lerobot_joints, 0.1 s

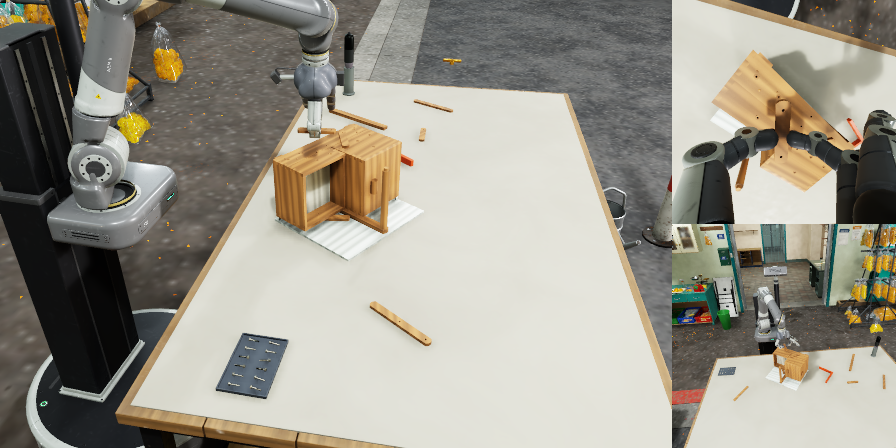R joints -24 11 -2 96 -17 86 -107, 514 223 243, -4 13 -99, -19 97 13, 9, tips 0 -19 158, 30 113 167, 0 13 160, -30 110 168. Torso joints 598. Base. Camera 883 -1075 855, -20 81 -55, 97 24 0
{"j1.pos": -24.1, "j2.pos": 11.3, "j3.pos": -2.4, "j4.pos": 95.8, "j5.pos": -16.6, "j6.pos": 86.3, "j7.pos": -107.0, "grip.pos": 6, "thumb_x.pos": 0.0, "thumb_y.pos": -19.2, "thumb_z.pos": 157.8, "index_x.pos": 30.3, "index_y.pos": 113.1, "index_z.pos": 166.6, "middle_x.pos": 0.0, "middle_y.pos": 13.4, "middle_z.pos": 160.1, "ring_x.pos": -30.3, "ring_y.pos": 110.2, "ring_z.pos": 167.9, "t1.pos": 597.9, "forward.pos": 0.0, "left.pos": 0.0, "turn_left.pos": 0.0}

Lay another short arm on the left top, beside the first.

{"j1.pos": -24.1, "j2.pos": 11.3, "j3.pos": -2.4, "j4.pos": 95.9, "j5.pos": -16.5, "j6.pos": 86.1, "j7.pos": -107.0, "grip.pos": 0, "thumb_x.pos": 0.0, "thumb_y.pos": -17.2, "thumb_z.pos": 156.8, "index_x.pos": 30.3, "index_y.pos": 117.0, "index_z.pos": 163.8, "middle_x.pos": 0.0, "middle_y.pos": 11.0, "middle_z.pos": 158.6, "ring_x.pos": -30.3, "ring_y.pos": 109.9, "ring_z.pos": 168.1, "t1.pos": 597.9, "forward.pos": 0.0, "left.pos": 0.0, "turn_left.pos": 0.0}
